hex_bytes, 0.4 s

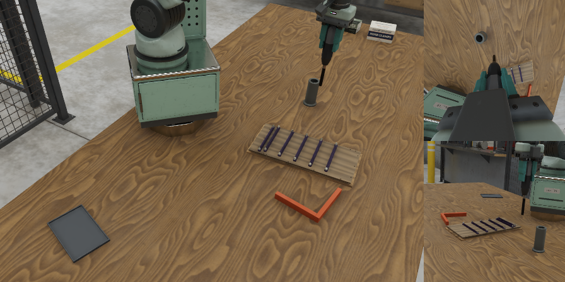R 360 540 1093, 0 100 0, 82 0 -58, 31. Camera 809, 1 65 76, 100 -1 0

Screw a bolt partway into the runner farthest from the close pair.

44CA778567F87F176FFFF
